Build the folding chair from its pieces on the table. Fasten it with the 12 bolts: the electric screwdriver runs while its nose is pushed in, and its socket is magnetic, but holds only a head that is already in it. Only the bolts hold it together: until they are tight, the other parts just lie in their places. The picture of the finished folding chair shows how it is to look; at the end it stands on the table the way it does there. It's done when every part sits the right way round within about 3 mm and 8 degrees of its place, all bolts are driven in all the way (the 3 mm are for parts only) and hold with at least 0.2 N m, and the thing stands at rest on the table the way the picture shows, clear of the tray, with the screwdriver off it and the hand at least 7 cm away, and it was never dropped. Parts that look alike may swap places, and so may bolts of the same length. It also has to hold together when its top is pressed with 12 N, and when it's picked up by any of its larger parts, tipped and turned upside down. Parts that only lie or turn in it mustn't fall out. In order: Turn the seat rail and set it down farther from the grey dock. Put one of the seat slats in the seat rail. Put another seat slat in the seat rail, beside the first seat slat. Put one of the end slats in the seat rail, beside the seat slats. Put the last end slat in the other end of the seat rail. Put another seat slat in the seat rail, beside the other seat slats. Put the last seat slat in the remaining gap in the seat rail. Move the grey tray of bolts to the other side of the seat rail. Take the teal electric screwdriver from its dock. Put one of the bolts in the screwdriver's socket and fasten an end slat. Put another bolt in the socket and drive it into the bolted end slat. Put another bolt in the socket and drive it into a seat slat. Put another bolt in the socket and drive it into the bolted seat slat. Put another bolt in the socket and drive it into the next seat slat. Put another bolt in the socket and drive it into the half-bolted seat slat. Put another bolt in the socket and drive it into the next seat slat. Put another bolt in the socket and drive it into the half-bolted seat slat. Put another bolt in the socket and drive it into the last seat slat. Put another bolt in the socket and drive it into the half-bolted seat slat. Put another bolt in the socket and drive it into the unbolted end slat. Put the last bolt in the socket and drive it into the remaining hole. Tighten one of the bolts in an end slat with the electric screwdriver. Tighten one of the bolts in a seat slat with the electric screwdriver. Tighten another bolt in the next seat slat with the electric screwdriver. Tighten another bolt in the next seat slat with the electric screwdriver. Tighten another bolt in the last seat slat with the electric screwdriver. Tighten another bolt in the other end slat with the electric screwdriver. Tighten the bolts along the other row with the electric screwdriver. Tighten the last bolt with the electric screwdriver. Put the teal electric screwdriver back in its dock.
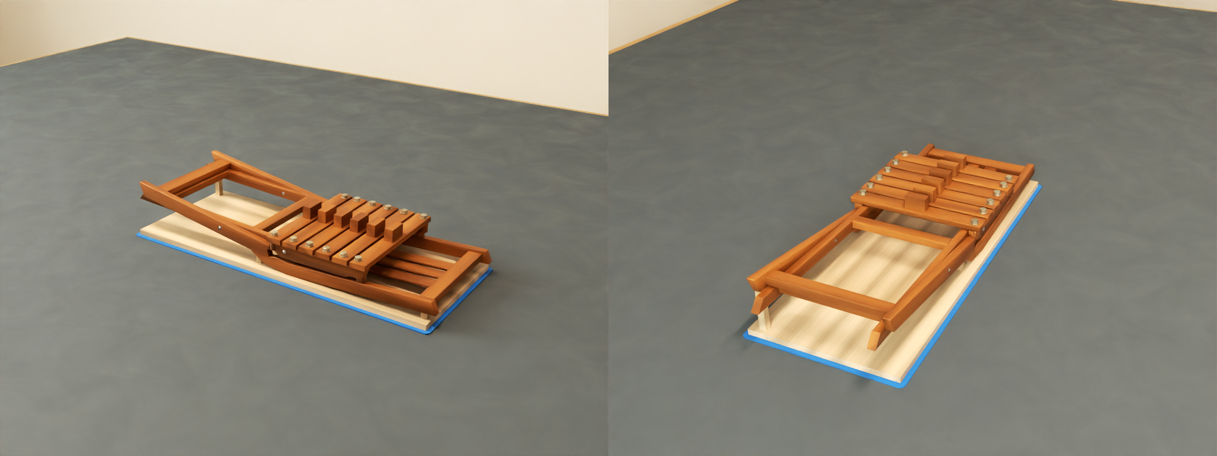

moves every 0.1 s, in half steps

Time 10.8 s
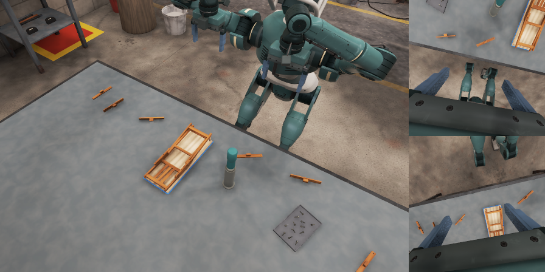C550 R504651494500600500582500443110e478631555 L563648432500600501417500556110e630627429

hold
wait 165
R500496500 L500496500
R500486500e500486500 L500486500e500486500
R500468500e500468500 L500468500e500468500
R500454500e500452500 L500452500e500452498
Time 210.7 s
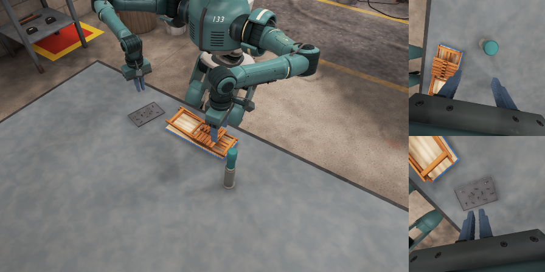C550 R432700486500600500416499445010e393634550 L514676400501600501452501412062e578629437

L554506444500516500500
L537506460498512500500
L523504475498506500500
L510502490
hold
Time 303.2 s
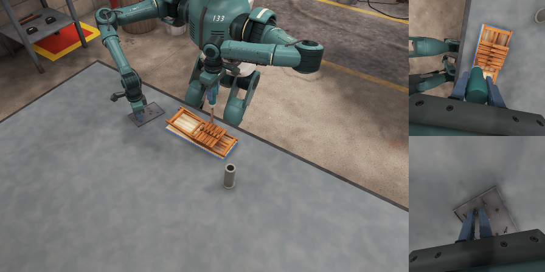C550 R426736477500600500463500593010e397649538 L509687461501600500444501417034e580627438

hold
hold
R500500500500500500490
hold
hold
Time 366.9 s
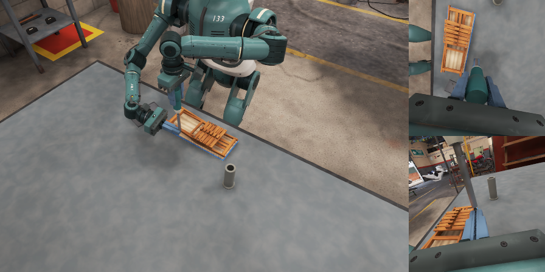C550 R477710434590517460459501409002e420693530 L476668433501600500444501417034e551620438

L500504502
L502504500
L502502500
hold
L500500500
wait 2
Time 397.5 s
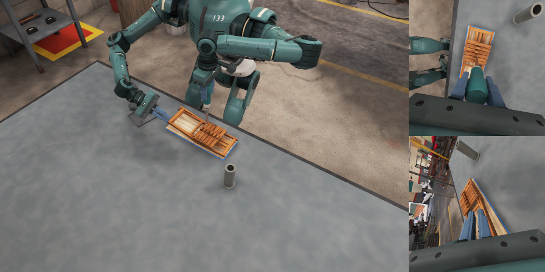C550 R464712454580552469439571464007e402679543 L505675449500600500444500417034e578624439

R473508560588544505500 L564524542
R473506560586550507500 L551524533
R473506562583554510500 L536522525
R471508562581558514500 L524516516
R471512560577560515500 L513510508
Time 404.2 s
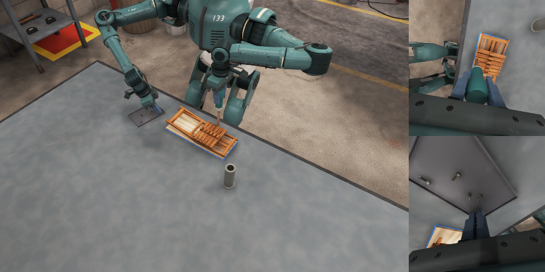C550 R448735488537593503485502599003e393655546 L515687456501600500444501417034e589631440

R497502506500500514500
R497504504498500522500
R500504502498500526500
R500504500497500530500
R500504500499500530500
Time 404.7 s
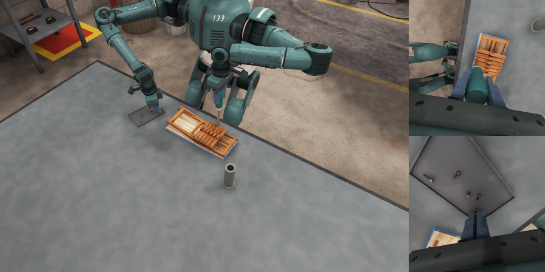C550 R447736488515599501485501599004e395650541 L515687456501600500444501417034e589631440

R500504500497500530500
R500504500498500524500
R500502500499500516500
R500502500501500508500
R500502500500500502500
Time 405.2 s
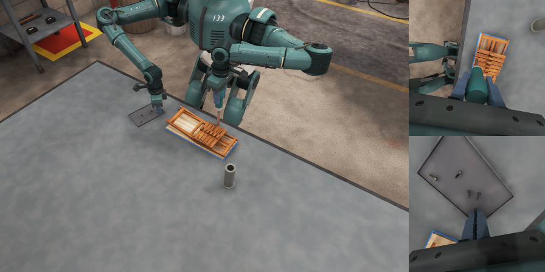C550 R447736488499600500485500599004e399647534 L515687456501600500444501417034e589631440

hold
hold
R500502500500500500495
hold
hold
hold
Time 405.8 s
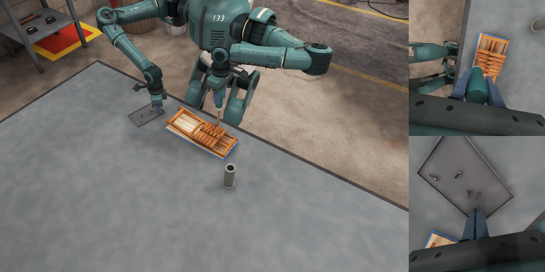C550 R447736488499600500485500599002e399647534 L515687456501600500444501417034e589631440

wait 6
R502500500
R500494500 L500500500
R500486500 L500502500
R500478500
R502476500 L500504500
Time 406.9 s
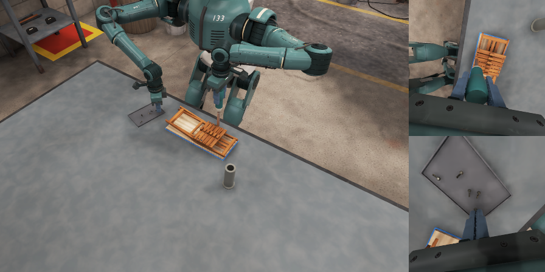C550 R447733488499600500485500599002e399645535 L515688456501600500444501417034e589631440

R502478500
R500482500
hold
L500500500
hold
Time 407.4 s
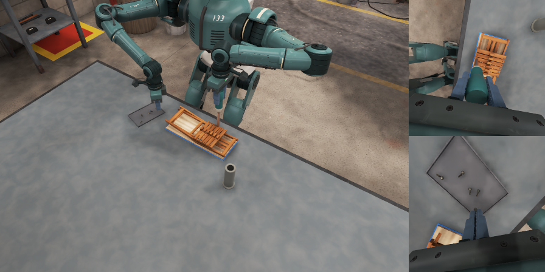C550 R447730488499600500485500599002e398644536 L515689456501600500444501417034e589631440

Le502494502
Re502494498 L500500500
hold
L500500500
hold
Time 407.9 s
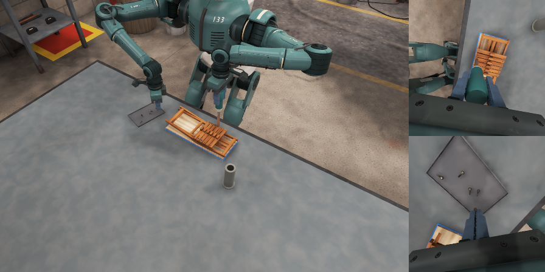C550 R447730488499600500485500599002e399643535 L515689456501600500444501417034e589631440

hold
R500500500
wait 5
R502494498500494498500 L500504500
R509486493499484496500 L500508500
R518470487495470491500 L500512500
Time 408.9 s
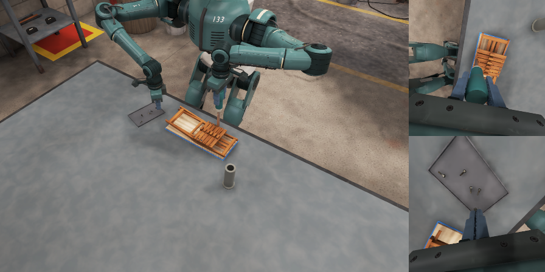C550 R448728488501600500480500598002e399642536 L515689456501600500444501417034e589631440

R530456479490452486500
R539448472485432483500 L500508500
R549450466479418480500
R553460463473410479500 L500508500
R554476461469408480500e501518496
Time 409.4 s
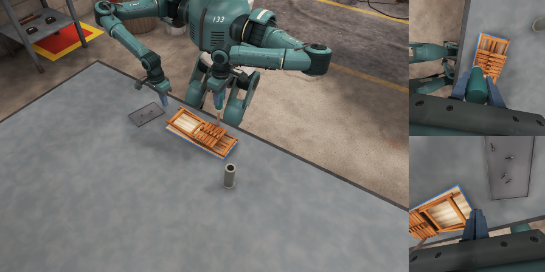C550 R459717480519598491428520567002e398642537 L515690456501600500444501417034e588632440

R555486461462406483500
R556492459456406486500
R556496459451408488500
R556496459447412489500
R556500459443414492500
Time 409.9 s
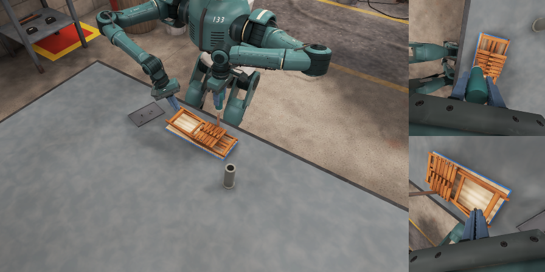C550 R474714470543588480410540482002e399652535 L515690456501600500444501417034e588632440

R555504461438418493500 L500508500
R555512461436422495500
R551522462438430497500e518556487
R547530465443444498500
R544536469455458500500 L500508500
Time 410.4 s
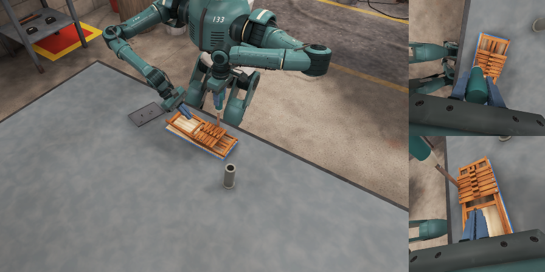C550 R487719460563572472447514417002e403666531 L515690456501600500444501417034e588632440

R535536476469472501500
R525532482484486501500
R516526491
R509520495 L500502500
R505514497500500500500 L500498500
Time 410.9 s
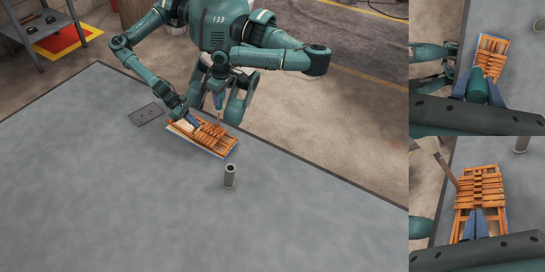C550 R494726456566568470458501409002e408674528 L515690456501600500444501417034e588632440

R502508498
L500500500
hold
hold
hold
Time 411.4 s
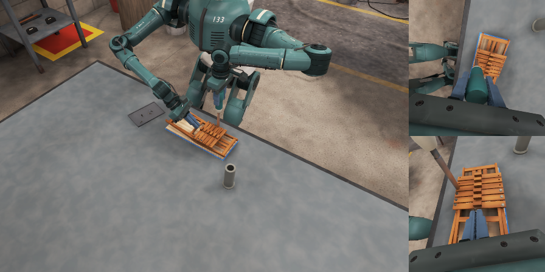C550 R494726456567568469458500409002e409674528 L515689456501600500444501417034e588632440

hold
hold
hold
hold
hold
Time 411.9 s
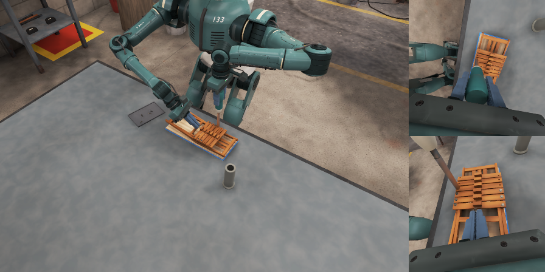C550 R494726456567568469458500409002e409674528 L515689456501600500444501417034e588632440

hold
L500500498
L500496498
L500492500
L500486500
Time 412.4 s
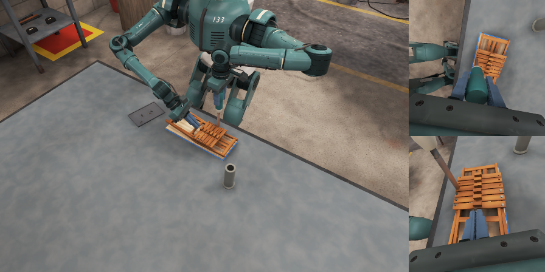C550 R494726456567568470458500409002e409674528 L515689456501600500444501417034e589632440

L498478500
L496476497
L495474495
L493474495
R498502502 L491472494
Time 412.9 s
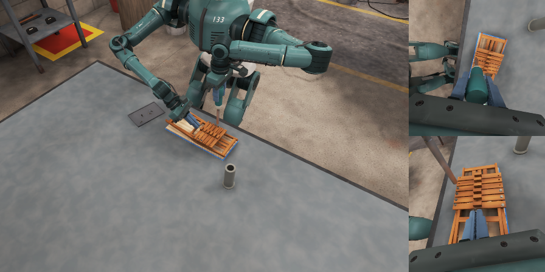C550 R494726456567568469458500409002e409674528 L514683455501600500444501417034e588630441

R496496501 L491472494
R490484500500500500500 L489472492
R485470495499500496500 L486472489
R474462485495500491500 L473472479
R466462476493500484500 L460472471e465478494
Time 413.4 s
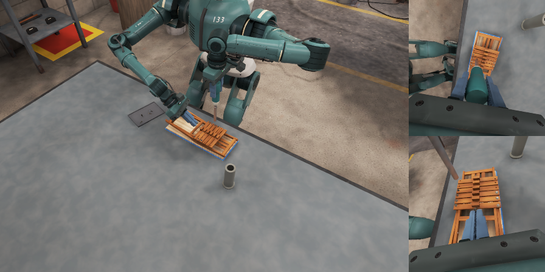C550 R491721455569566469458500409002e407673530 L511676452501600500444501417034e584627440

R459466469490500476500 L444474460
R454472462487500469500 L431472452
R453478457484500465500 L424472444
R451482457482500462500 L421470442
R457484458484500465500 L422474448e425484499
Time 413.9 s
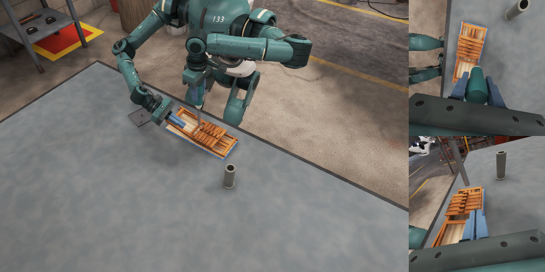C550 R479714445583541463459501409002e409686536 L493669440501600501444501417034e567622438

R462484459483500467500 L427478455
R480484464486500473500 L443486468
R493488468491502480500 L457494480
R507490473494502489500 L471498491
R516494480497500495500 L484502499
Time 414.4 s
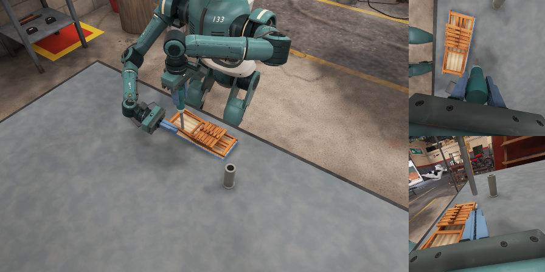C550 R474710436590518459459501409002e417693533 L479666432501600500444501417034e553620438

R517496487 L493502503
R514496490
hold
hold
hold
hold
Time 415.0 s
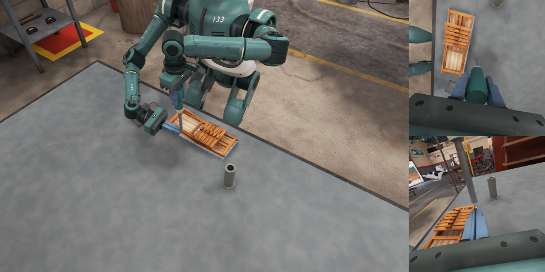C550 R477710434590517460459501409002e419693530 L478667432501600500444501417034e552621438

hold
hold
hold
hold
hold
hold
hold
L500498500
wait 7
L498500502
L495502505
L493504507
L493504505
L495504503
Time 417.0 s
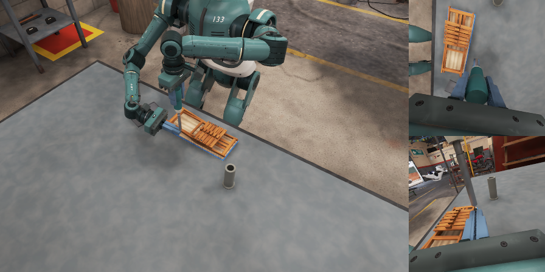C550 R477710434590517460459501409002e419693530 L477668433501600500444501417034e551621438

L497504504
L498504502
L498504500
L500504500
hold
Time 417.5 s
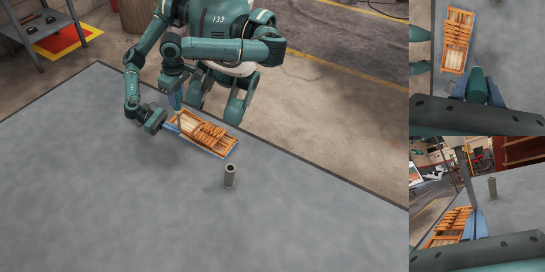C550 R477710434590517460459501409002e419693530 L476669434501600500444501417034e551621438

hold
R500498500
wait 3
L500500500
L500502500
L500504500
L500506500
L500506500
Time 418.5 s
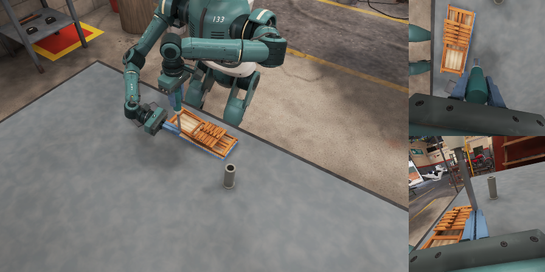C550 R477710434590518460459501409002e419693530 L476670434501600500444501417034e551622438

L500506500
L500506500
L500506500
L500508500
hold
hold
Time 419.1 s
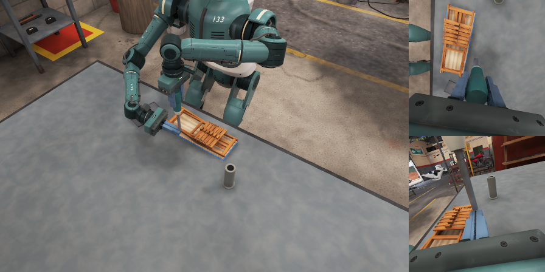C550 R477710434590518459459501409001e419693530 L476670434501600500444501417034e551622438

L500508500
hold
hold
hold
hold
L502502500
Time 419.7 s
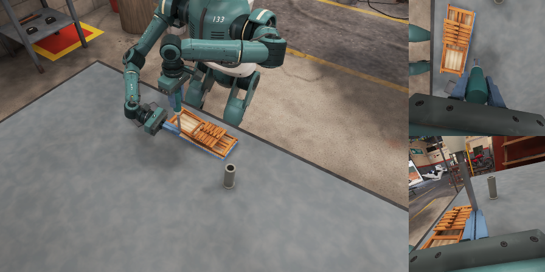C550 R477710434590518460459501409001e419693530 L476670434501600500444501417034e551622438

L500500500
L500498502
hold
hold
L500502500
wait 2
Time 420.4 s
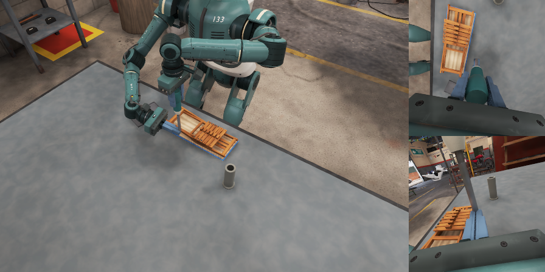C550 R477710434590518460459501409001e419693530 L476670434501600500444501417034e551622438

hold
R500500500500500498514
R500500500500500498508
hold
hold
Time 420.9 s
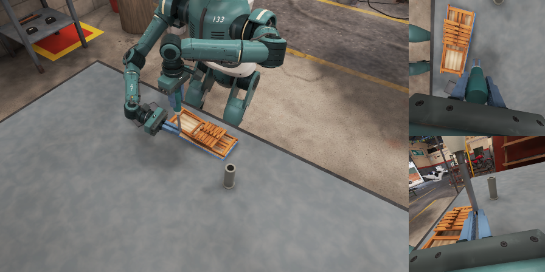C550 R477710434590517460459501409007e419693530 L476670434501600500444501417034e551622438

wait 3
L500498500
L500494500
R495498503 L504492499
R489498506502500500500 L509490497
R478498512512502500500 L521494496
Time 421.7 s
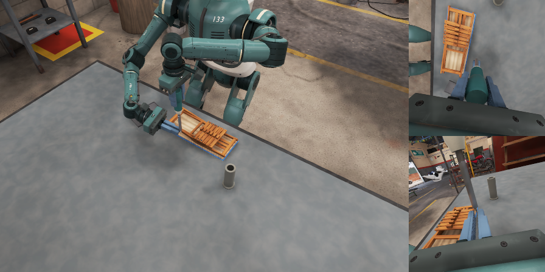C550 R475709435590517460459502409007e418693531 L478669433501600500444501417034e552622438

R470500519524506500503 L535502496
R463502528545512498500 L553512499e553504497
R460506534565516497500 L569522502
R461508538582524496500 L572530504
R465508539590532495500 L568536504
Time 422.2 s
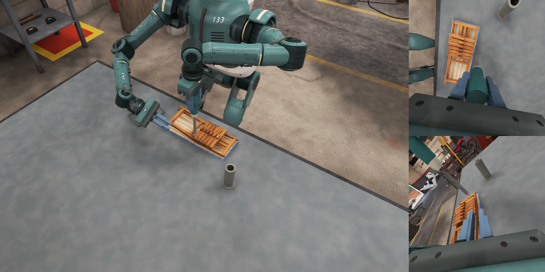C550 R466710443584537461447548430010e407684537 L493675433500600500444500417034e566624437

R465510539594540496500e453418516 L556536506
R463510540596546496500 L542530505
R461508540594554498500 L526522504
R461508540589558499500 L512514502
R461506540585564503500 L506508501
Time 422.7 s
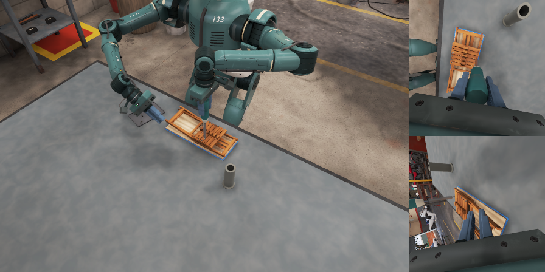C550 R456713453568566468435575514010e397663540 L501681434501600500444501417034e576628437

R460508542581568504500 L502502500
R460506542576572505500
R460506542572578506500e503410496
R460506542567582510500
R460506542563584513500
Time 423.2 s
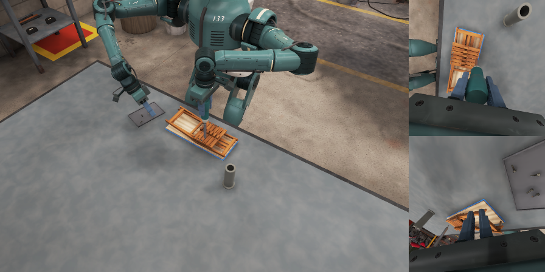C550 R445715464545587479470536588010e396640541 L501681434501600500444501417034e576628437

R460508542556588516500
R458508541552592519500e522438492
R460516544545594520500e517460493
R460524544541596521500e509486493
R463532540532592524500e513488486
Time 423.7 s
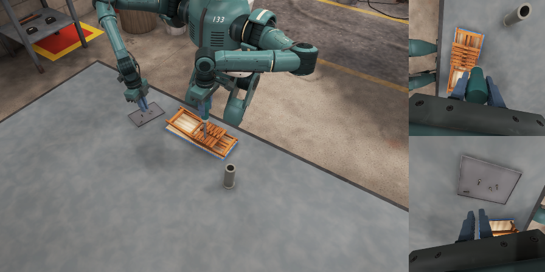C550 R435719475516598493547499588010e400627539 L501681434501600500444501417034e576628437

R466542535524584524500
R473544528517566521500
R480542521510548514500e533480463
R488534512505530509500e535476463
R493524503e527484472
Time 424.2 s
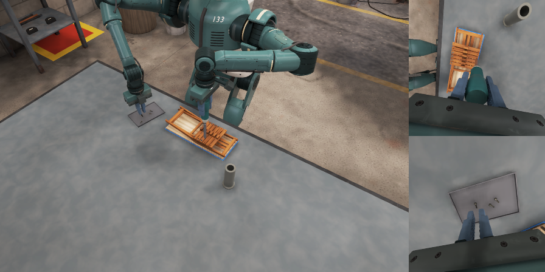C550 R429729480500600500581500558010e407622531 L501681434501600500444501417034e576628437

R498514502
R500506500500500500500
hold
hold
hold
R500500502
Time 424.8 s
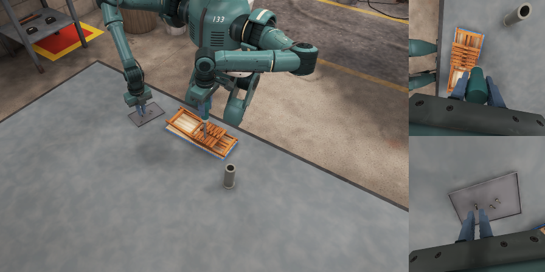C550 R429730480500600500582500558010e409622529 L501681434501600500444501417034e576628437

hold
hold
hold
hold
hold
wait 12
